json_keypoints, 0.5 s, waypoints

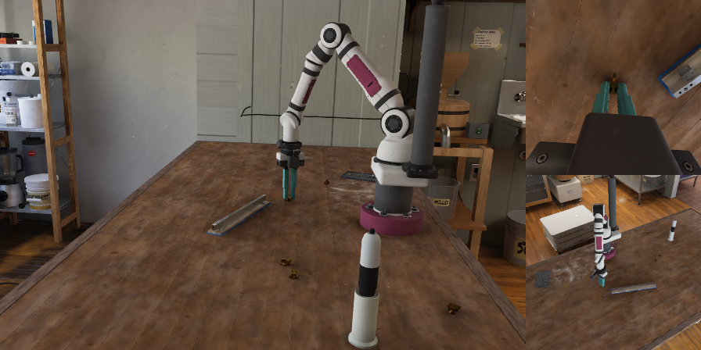R 292 -179 19, 0 0 -100, 94 34 0, 11. Camera 251 1308 470, 8 -96 -25, -100 -9 2
{"arm": {"points": [292.6, -179.0, 138.9, 277.5, -184.1, 19.0, 306.7, -173.6, 18.9]}}

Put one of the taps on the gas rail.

{"arm": {"points": [295.8, -175.7, 158.8, 285.7, -178.3, 38.9, 304.9, -172.8, 38.8]}}
